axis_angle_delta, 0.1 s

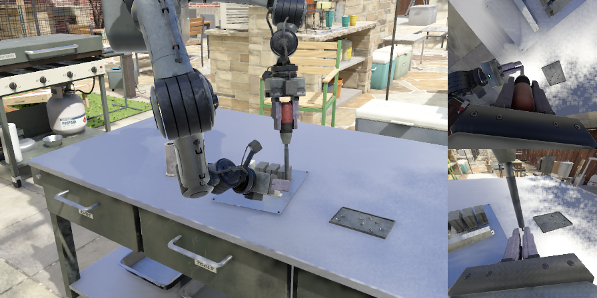R 339 -171 108, 76 52 -38, 62 -76 21, 9. L 349 -123 260, 1 -24 -97, 97 25 -5, 34. Base. Camera 212 -1180 601, -2 93 -36, 100 1 -3

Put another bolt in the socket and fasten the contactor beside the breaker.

right position: 0.0 0.0 0.0; gripper: 1.0
left position: 0.0 0.0 0.3; rotation: -0.49 -0.15 -0.86 0.1; gripper: 1.0
base: 0.0 0.0 0.0
